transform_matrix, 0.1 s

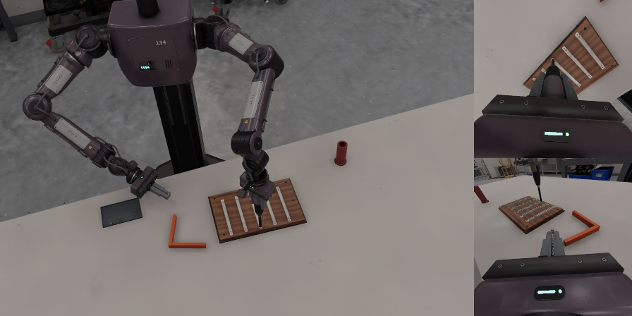R 476 0 840, 48 83 -28, 86 -50 -1, 2. L 599 331 920, 1 0 -100, -64 -77 -1, 32. Base. Camera 1642 324 2324, -66 -3 -75, 3 100 -7
right matrix: 0.146 0.863 0.483 0.476 0.240 -0.505 0.829 0.000 0.960 -0.005 -0.281 0.840; gripper: 0.002
left matrix: 0.767 -0.641 0.007 0.599 -0.641 -0.767 0.002 0.331 0.004 -0.006 -1.000 0.920; gripper: 0.032
base: 0.000 0.000 0.000

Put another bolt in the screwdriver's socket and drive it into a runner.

right matrix: 0.147 0.863 0.483 0.477 0.241 -0.505 0.829 0.000 0.959 -0.005 -0.282 0.839; gripper: 0.000
left matrix: 0.766 -0.643 0.008 0.598 -0.643 -0.766 -0.003 0.331 0.008 -0.003 -1.000 0.914; gripper: 0.000
